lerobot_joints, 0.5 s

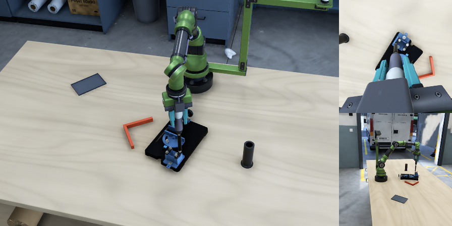R joints -3 31 3 66 -30 98 -50, 499 50 244, 4 2 -100, 44 -90 0, 34. Camera 1487 334 1287, -68 -22 -70, -26 97 -5
{"j1.pos": -3.5, "j2.pos": 30.5, "j3.pos": 2.9, "j4.pos": 65.9, "j5.pos": -30.0, "j6.pos": 97.6, "j7.pos": -49.5, "grip.pos": 36}

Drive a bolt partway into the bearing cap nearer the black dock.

{"j1.pos": -3.5, "j2.pos": 30.8, "j3.pos": 2.9, "j4.pos": 65.8, "j5.pos": -29.9, "j6.pos": 97.2, "j7.pos": -49.3, "grip.pos": 0}
